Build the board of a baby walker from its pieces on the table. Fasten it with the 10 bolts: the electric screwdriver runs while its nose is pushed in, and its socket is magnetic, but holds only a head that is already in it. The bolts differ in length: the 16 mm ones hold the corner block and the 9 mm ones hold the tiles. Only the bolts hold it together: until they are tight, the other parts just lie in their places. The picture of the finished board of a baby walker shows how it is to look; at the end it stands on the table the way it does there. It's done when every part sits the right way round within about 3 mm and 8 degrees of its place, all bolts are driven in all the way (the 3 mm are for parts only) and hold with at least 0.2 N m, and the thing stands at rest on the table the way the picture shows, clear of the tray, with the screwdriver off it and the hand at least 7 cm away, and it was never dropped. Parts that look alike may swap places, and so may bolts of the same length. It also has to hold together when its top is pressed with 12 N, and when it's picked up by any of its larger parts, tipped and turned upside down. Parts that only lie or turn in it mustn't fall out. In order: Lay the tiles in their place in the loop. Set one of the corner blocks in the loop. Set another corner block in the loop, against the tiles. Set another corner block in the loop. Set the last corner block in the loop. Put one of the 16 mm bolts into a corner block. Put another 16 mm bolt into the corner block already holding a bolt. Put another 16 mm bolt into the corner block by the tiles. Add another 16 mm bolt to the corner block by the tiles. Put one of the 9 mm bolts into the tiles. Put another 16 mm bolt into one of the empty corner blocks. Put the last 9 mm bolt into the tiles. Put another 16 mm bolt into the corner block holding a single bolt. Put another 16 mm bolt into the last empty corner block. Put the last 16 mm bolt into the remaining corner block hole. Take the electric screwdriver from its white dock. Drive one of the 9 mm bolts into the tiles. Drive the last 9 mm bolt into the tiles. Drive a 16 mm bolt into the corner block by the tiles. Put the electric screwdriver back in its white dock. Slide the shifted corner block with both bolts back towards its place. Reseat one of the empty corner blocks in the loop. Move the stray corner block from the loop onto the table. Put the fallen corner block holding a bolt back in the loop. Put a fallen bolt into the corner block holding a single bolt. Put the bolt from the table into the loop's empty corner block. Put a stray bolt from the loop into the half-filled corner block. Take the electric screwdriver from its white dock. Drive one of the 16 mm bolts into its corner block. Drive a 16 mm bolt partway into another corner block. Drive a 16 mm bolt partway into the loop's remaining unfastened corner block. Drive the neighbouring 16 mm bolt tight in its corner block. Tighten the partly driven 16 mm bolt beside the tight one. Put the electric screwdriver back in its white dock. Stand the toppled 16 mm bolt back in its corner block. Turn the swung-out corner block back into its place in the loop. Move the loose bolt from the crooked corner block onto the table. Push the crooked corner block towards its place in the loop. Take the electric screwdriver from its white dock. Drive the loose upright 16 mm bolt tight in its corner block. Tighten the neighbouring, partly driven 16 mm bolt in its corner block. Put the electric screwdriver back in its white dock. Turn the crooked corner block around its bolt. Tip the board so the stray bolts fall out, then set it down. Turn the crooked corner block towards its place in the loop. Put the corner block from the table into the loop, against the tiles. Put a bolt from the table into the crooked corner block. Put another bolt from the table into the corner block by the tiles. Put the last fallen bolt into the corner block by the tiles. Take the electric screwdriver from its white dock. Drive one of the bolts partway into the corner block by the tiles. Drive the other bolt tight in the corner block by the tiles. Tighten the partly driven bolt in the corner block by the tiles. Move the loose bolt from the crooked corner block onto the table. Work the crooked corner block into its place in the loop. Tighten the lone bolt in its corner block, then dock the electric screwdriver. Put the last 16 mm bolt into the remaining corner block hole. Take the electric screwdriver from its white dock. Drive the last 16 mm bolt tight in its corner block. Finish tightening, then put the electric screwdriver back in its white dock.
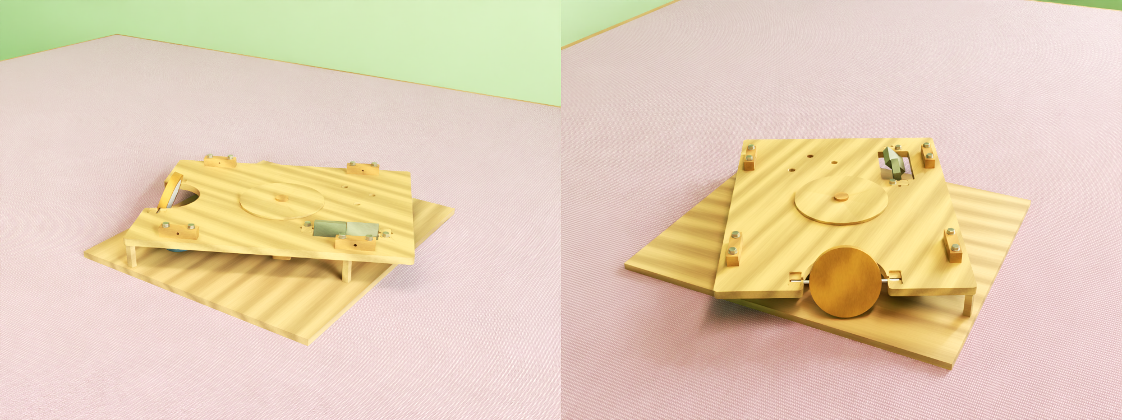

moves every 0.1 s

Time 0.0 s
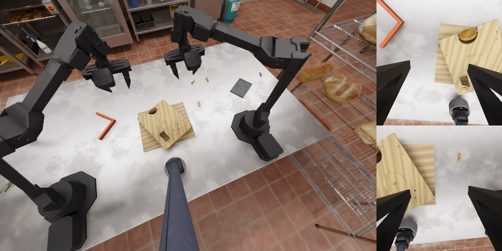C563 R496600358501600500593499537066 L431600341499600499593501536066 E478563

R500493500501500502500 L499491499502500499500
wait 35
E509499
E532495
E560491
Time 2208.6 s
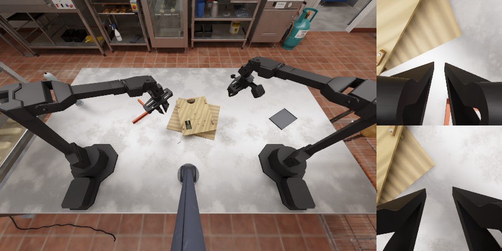C560 R557635371487598518574498567030 L467644346511599506429512431012 E500560

L516499486502523501500
L515499486502523501500
L514498486502523501500
L514498486502524500500
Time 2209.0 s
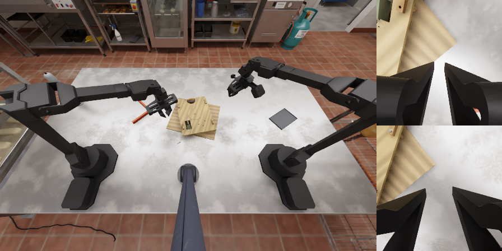C560 R557635371487598518574498567030 L471645341510599505413511452012 E500560

L515498486502524500500
L515499485502524500500
L515499484502523500500
L515500483502524500500
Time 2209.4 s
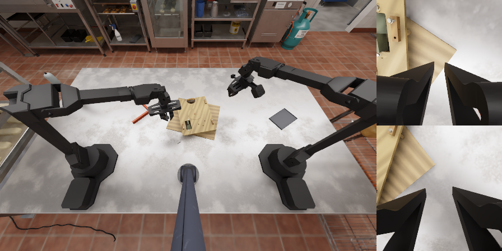C560 R557635371487598518574498567030 L474647336509600504403509478012 E500560

L515499484502524500500
L514499484502524500500
L514499484502523500500
L513499484502523500500
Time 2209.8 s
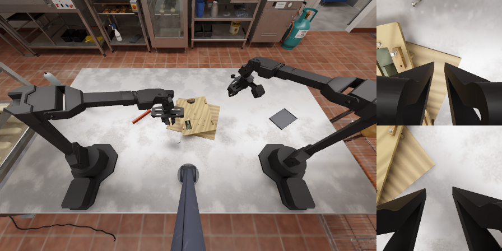C560 R557635371487598518574498567030 L478649331508600502400507505012 E500560

L513500484502524500500
L512500484502524500500
L512500483502524500500
L512499483502524499500
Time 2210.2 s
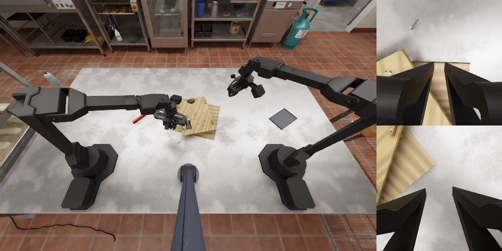C560 R557635371487598518574498567030 L480651325506600502405505531012 E500560

L512499483502524499500
L512499484502524499500
L512500483502523500500
L512500483502523500500
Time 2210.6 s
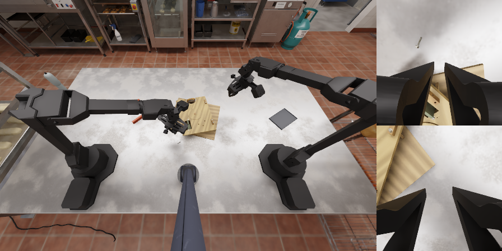C560 R557635371487598518574498567030 L482652320505600501417503556012 E500560

L512499483501523499500
L510501484501523499500
L508505485501521500500
L507510486501518500500
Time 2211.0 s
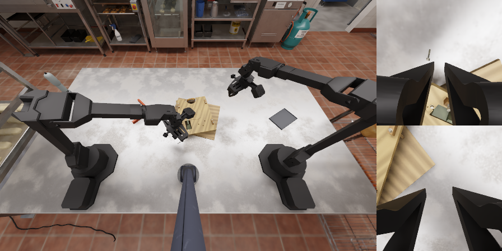C560 R557635371487598518574498567030 L484654314504600501434502575012 E500560

L506516488501515500500
L504519491500511499500
L503519495
L502513498500503499500
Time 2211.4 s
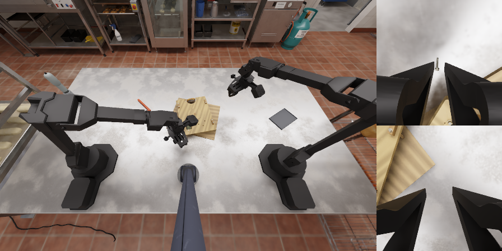C560 R557635371487598518574498567030 L485660311503600500446502584012 E500560

hold
hold
L502499499
hold
hold
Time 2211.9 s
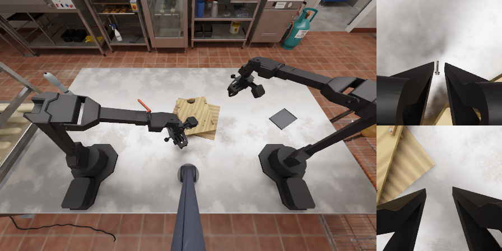C560 R557635370487598518574498567030 L485662311503600500446501584012 E500560

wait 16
L502498499
L502501499
L502504499
L503506499
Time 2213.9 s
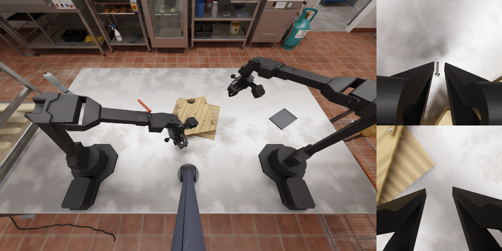C560 R557635370487598518574498567030 L485664311503600500446501584012 E500560

L503506499
L503505498
L502504498
L502503498
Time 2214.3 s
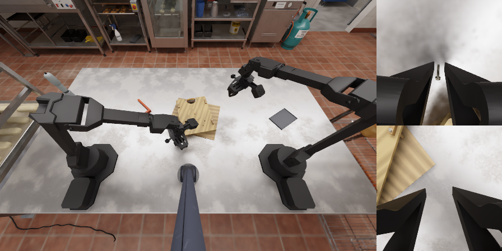C560 R557635370487598518574498567030 L486666311503600500446501584012 E500560

hold
L502501499
L502501499
L502501499
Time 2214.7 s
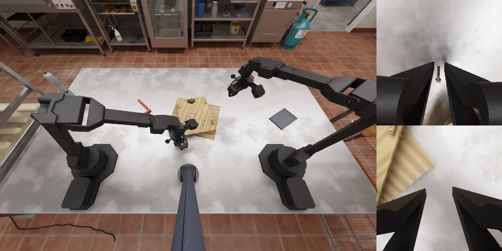C560 R557635370487598518574498567030 L486667311503600500446501584012 E500560

hold
L502500499
L502500499500500499488
hold
hold
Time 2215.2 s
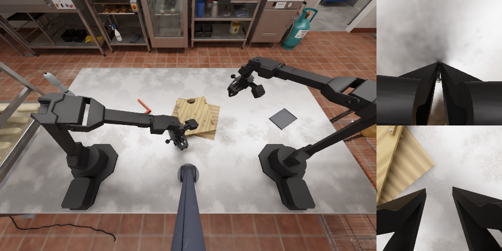C560 R557635370487598518574498567030 L486667311503600500446502584002 E500560

hold
hold
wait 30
L503493501501500498500
L506480502501500497500
